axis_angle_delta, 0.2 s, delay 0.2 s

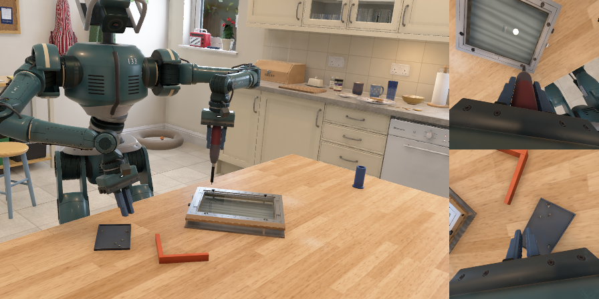R 492 -60 78, 21 22 -95, 36 -92 -13, 10. L 360 283 214, 0 -2 -100, -46 -89 2, 35. Base. Camera 1623 -395 614, -84 47 -28, 47 88 7

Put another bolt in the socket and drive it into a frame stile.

right position: 1.1 -1.2 -0.4; rotation: -0.11 0.31 -0.94 16.6; gripper: 1.0
left position: -0.5 0.5 -1.3; rotation: 0.94 -0.15 -0.32 1.1; gripper: 0.1
